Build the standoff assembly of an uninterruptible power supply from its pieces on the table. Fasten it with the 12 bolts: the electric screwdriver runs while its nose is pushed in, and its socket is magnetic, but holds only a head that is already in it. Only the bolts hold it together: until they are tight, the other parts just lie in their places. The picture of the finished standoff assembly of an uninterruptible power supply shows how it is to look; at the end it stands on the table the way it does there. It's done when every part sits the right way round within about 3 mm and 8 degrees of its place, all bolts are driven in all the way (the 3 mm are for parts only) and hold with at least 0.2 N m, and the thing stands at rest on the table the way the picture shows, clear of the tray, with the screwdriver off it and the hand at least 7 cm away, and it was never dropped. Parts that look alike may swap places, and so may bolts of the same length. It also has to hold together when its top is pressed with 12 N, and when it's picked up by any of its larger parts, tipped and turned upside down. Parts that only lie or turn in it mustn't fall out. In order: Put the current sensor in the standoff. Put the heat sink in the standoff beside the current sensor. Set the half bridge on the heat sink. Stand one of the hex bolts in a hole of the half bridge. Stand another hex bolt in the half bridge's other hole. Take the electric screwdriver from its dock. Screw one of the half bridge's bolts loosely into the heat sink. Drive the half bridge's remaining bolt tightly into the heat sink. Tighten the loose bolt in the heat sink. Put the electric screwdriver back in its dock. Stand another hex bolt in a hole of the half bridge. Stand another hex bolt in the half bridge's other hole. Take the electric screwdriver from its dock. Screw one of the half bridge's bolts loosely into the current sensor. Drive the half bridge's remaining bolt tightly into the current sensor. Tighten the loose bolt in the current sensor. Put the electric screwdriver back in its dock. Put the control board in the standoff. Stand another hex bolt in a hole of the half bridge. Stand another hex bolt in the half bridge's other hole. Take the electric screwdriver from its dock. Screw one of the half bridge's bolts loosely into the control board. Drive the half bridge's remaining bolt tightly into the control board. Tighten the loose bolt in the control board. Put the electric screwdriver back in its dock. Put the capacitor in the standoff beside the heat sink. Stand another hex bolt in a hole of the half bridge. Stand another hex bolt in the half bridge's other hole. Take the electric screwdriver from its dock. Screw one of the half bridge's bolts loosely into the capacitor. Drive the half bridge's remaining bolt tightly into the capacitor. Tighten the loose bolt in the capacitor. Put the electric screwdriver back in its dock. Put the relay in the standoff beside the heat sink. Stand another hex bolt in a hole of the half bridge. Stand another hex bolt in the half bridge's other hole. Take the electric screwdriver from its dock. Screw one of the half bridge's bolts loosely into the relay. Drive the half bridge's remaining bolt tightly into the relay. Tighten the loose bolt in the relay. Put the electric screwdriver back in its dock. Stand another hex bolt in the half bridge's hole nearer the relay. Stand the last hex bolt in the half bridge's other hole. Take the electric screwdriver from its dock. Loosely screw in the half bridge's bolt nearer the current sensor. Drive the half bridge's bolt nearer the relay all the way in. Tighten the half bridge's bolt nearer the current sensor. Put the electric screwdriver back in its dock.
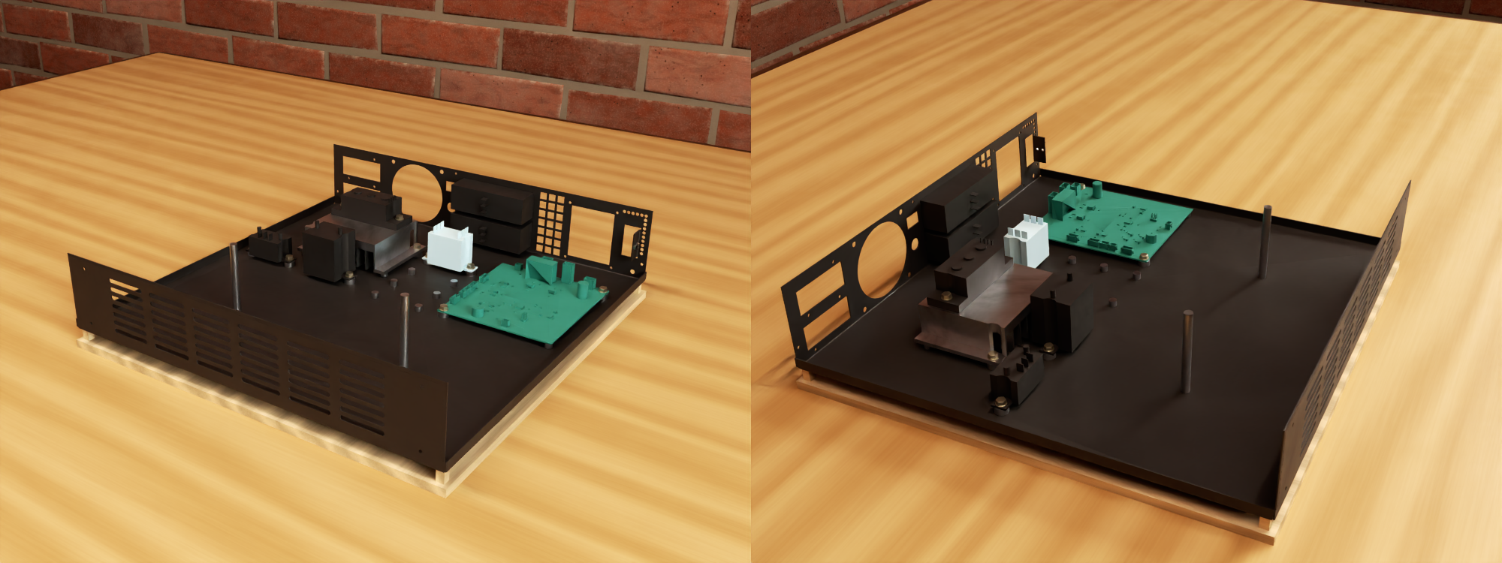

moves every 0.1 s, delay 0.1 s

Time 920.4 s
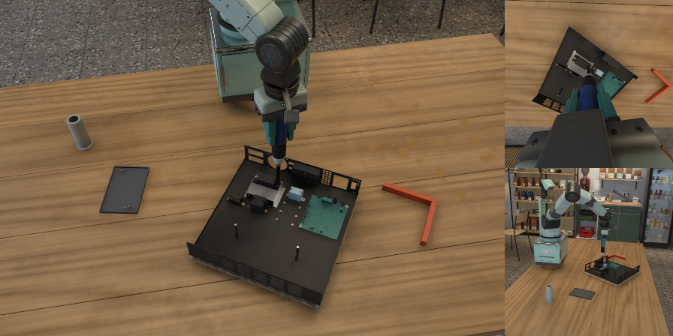C550 R512668416500600500594500535032e457566459

R500499500499484501500
hold
hold
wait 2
R499498499
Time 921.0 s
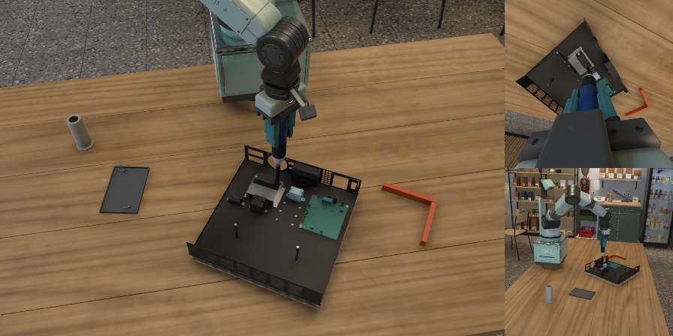C550 R512668416500600500575500566032e453570457

R499497499
R500499500500500500500
hold
hold
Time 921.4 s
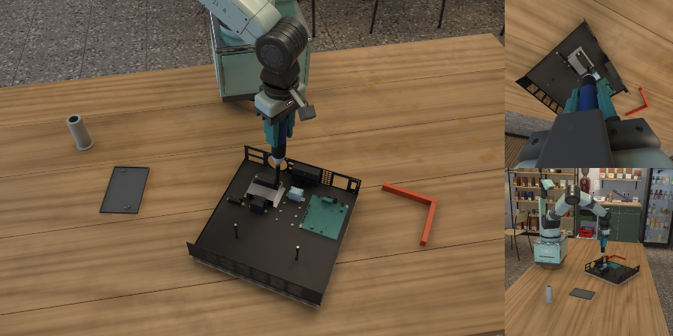C550 R512668416500600500575500566032e453571457

hold
hold
hold
hold
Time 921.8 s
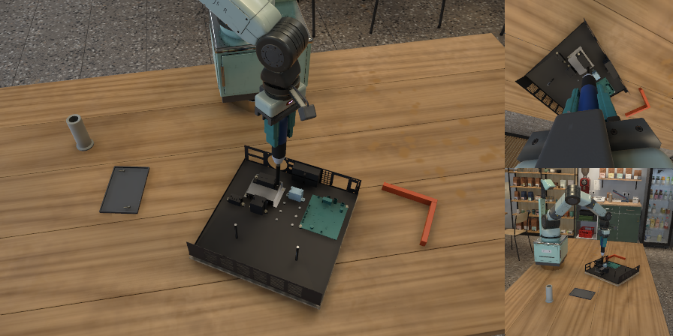C550 R512668416500600500575500566032e453570457

R500498499499500500500
R499496499
R499494499
R500493499
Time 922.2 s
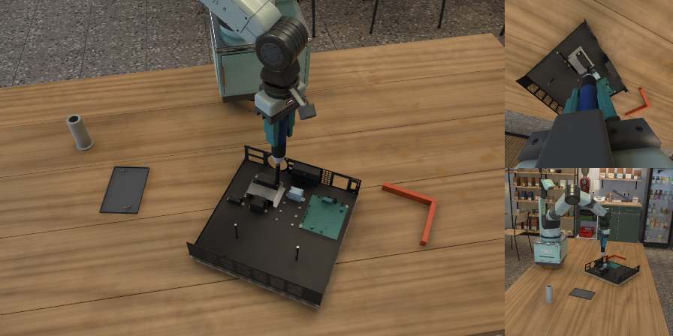C550 R512667416500600500575500566032e453570458

R501493500
R502493499
R503494499500497500500
R502496499500484500500
